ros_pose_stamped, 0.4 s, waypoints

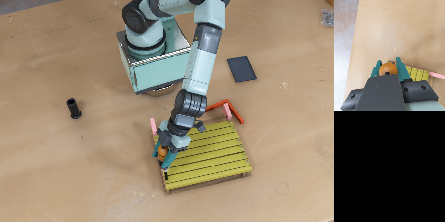R 519 -142 218, 13 -48 -87, -96 -27 1, 39. Camera 1105 -281 1219, -60 17 -78, 33 94 -5
pose: {position: {x: 0.5189, y: -0.1424, z: 0.2176}, orientation: {x: 0.772, y: -0.581, z: 0.202, w: 0.160}}
gripper: {position: 0.0390}

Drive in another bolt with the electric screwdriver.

pose: {position: {x: 0.5186, y: -0.1420, z: 0.2136}, orientation: {x: 0.771, y: -0.582, z: 0.204, w: 0.159}}
gripper: {position: 0.0295}
